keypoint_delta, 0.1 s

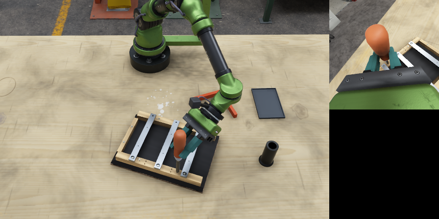R 43 819 538, -64 57 -52, -62 1 78, 29. Camera 983, 0 77 64, 100 0 0

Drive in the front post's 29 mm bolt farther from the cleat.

R499505500482502526518501481
